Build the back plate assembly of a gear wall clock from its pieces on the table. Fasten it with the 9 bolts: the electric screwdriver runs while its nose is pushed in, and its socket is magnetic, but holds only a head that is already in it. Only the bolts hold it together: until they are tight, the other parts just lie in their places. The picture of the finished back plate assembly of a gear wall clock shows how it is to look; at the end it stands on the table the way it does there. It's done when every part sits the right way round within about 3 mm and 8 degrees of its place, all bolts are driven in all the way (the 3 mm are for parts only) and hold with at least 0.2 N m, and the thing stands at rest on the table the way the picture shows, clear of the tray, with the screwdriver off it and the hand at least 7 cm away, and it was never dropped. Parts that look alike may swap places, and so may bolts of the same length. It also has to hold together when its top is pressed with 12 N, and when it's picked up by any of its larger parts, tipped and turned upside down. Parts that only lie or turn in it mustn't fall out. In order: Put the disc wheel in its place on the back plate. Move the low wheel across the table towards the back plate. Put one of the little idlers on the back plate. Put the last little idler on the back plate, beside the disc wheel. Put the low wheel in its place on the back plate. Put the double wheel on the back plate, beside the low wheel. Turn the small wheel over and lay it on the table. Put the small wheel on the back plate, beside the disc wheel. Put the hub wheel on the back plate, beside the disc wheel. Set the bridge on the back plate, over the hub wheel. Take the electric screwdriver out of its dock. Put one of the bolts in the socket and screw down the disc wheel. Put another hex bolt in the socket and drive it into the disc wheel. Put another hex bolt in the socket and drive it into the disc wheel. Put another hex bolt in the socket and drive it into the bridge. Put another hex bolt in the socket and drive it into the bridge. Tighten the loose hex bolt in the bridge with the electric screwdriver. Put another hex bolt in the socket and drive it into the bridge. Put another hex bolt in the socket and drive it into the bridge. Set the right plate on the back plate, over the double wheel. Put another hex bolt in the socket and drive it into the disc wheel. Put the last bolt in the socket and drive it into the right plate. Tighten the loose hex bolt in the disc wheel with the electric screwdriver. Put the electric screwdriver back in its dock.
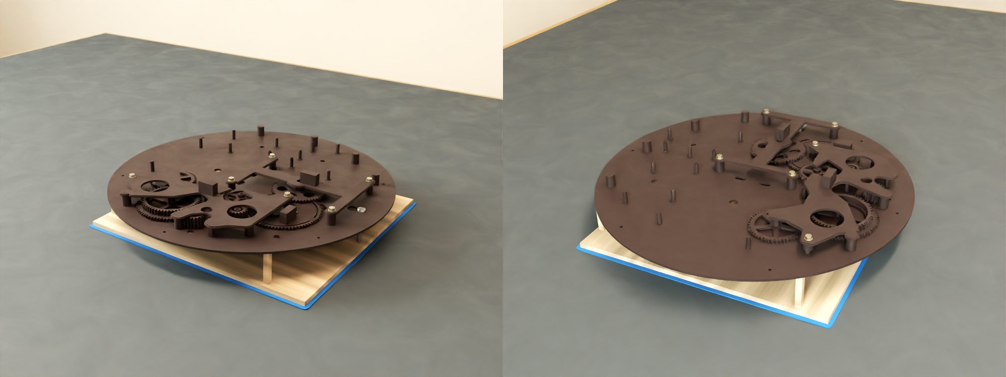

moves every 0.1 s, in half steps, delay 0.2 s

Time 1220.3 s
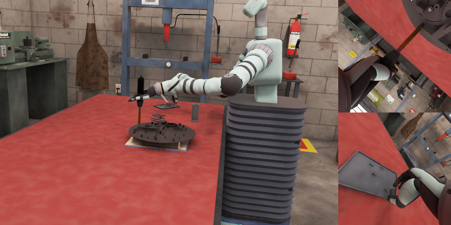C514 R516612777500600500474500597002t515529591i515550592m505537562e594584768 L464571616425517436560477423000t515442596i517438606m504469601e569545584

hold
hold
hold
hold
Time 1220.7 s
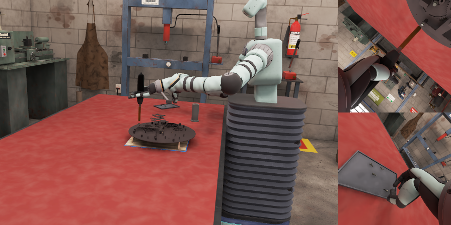C514 R516612778500600500474500597002t515529591i515550592m505537562e595584768 L465569616425516436560477423000t515442596i517438606m504469601e569544584

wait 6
Lm500504498
hold
hold
Lm501505497
hold
hold
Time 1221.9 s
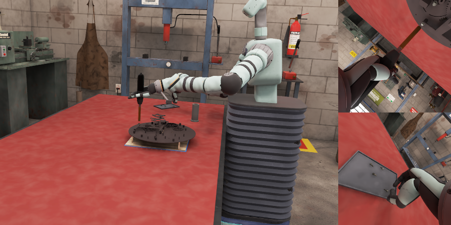C514 R516612777500600500474500597002t515529591i515550592m505537562e595584768 L464569616425516436560477423000t515442596i517438606m504468601e569544584

hold
hold
hold
hold
hold
hold
hold
hold
hold
hold
hold
hold
hold
hold
hold
hold
hold
hold
hold
hold
hold
hold
hold
hold
hold
hold
hold
hold
hold
hold
hold
hold
Lt503479483
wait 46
Rt500499500i500501500
R496496501500494500500t500497500i500503500
R484496501500484500500
R482496501500470502500e494488550
R488496502498456502500
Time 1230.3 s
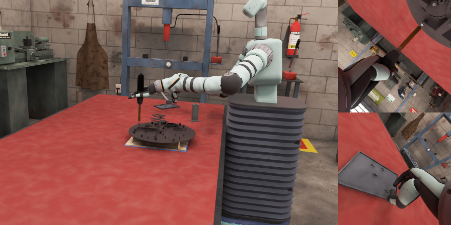C514 R514612777500600501468499595005t515527591i515553592m505537562e594584770 L464569616425516436560477423000t515442596i517438606m504468601e569544584

R494496503498450500500e512488571
R494494501498448500500
R492496499498446500500
R492496499498446500500
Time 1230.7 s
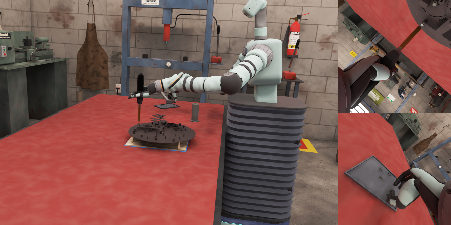C514 R511611777500600501437499578006t515526591i515553592m505537562e596581785 L464569616425516436560477423000t515442596i517438606m504468601e569544584

R492496501498448500500
R492496501498448500500e504468558
R492496501498446500500
R492496501498446500500
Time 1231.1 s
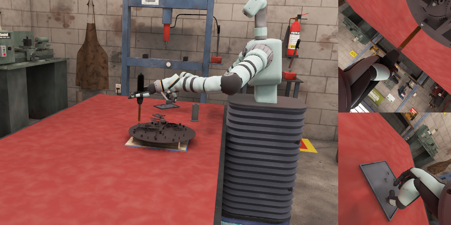C514 R509611777500600501412499547006t515526591i515553592m505537562e598576797 L464569616425516436560477423000t515442596i517438606m504468601e569544584

R492496501498446500500
R494494501498448500500
R494494499498448500500
R492494499498446500500
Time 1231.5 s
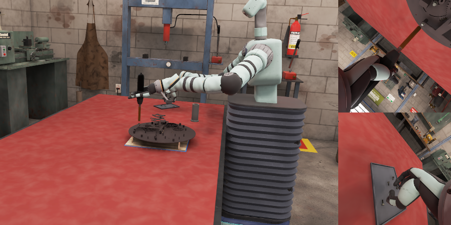C514 R507611777500600501400500508006t515526591i515553592m505537562e598569806 L464569616425516436560477423000t515442596i517438606m504468601e569544584

R492496499498446500500
R492496499498446500500
R494496499498446500500
R492496501498448500500
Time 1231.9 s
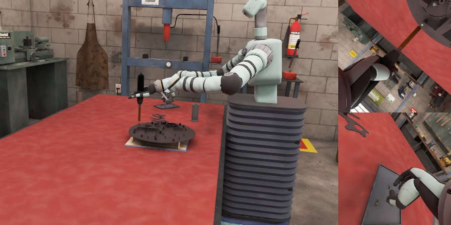C514 R505611777500600501405500468006t515526591i515553592m505537562e595563810 L464569616425516436560477424000t515442596i517438606m504468601e569544584

R492496501498448500500
R492496501500448500500
R492496501500448500500
R492494499500448500500
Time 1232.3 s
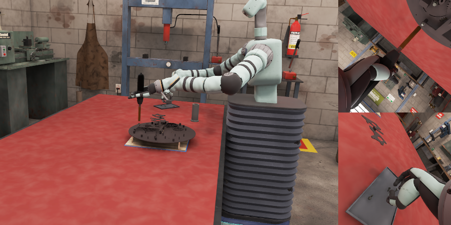C514 R502611777500600500426500433006t515526591i515553592m505537562e589559809 L464569616425516436560477424000t515442596i517438606m504468601e569544584

R494496499500448500500
R494498499500446500500
R494502499500452502500
R496506499500462502500
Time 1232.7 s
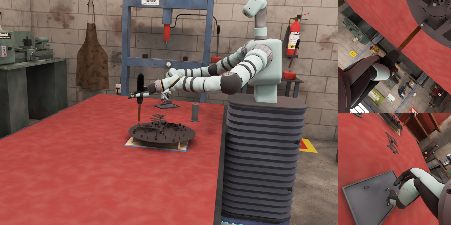C514 R500611777500600500458500409006t515526591i515553592m505537562e579556801 L464569616425516436560477424000t515442596i517438606m504468601e569544584

R500504498500474500500
R502500500
R504498501502498500500
hold
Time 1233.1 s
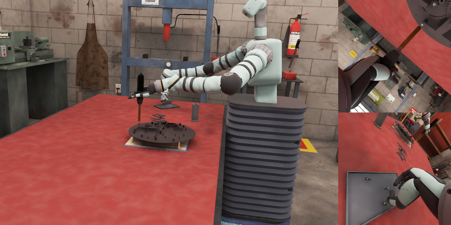C514 R499613777500600499477499403006t515526591i515553592m505537562e572553795 L464569616425516436560477423000t515442596i517438606m504468601e569544584

hold
hold
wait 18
R504498501500498500500
R508502501500488500500
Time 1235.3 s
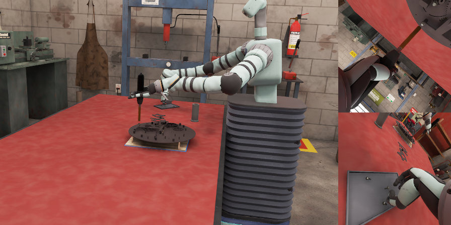C514 R499613777500600500477500403006t515526591i515553592m505537562e572553795 L464569616425516436560477423000t515442596i517438606m504468601e569544584

R512508500500480500500
R512510500500482502500
R510510500500486502500
R506508501502492500500
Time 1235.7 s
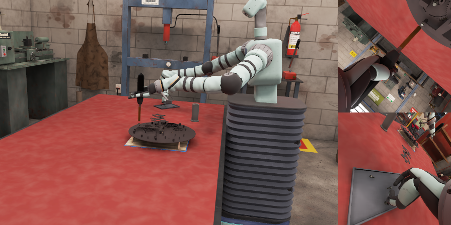C514 R500615777500600500489500401006t515526591i515553592m505537562e570552791 L464569616425516436560477424000t515442596i517438606m504468601e569544584

R506506499
R506504499
hold
hold
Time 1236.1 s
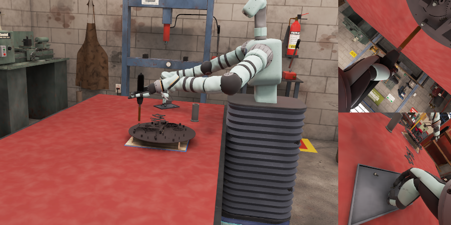C514 R501618777500600501492501400006t515526591i515553592m505537562e568551788 L464569616425516436560477423000t515442596i517438606m504468601e569544584

Rt500502500i500499500
hold
R504498501t500505499i500497499m500500499
Rt501506497i501495498m500500497
Rt501506497
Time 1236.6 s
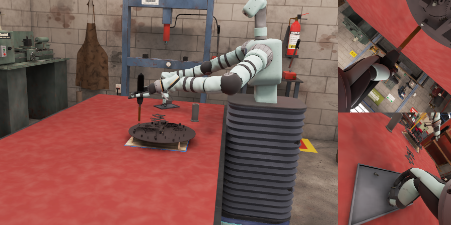C514 R501618777500600501492501400004t515527591i515552591m505537562e567551788 L464569616425516436560477424000t515442596i517438606m504468601e569544584

Ri500496499m500500497
Rt500501500i500499500m500500497
Rt500502500i500498500 Lm501504498
R508496501t500501501i500499500m500500497 Li500509498
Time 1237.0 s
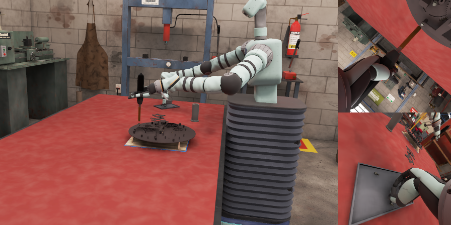C514 R501618777500600501492501400000t515534588i516547590m505537559e567551787 L464569616425516436560477423000t515442596i517438606m504468601e569544584

R506498501t500503499i500497499
Rt500503499m500500498 Lm501505497
Rm500500498 Li500508499
Rt500503499i500497499m500500498
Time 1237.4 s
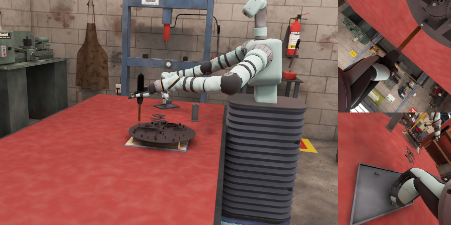C514 R501618777500600501492501400000t515534588i516546590m505537555e567551787 L465569616425516436560477424000t515442596i518438605m504468601e569544584

Rm500501498
Rt500504499
hold
hold
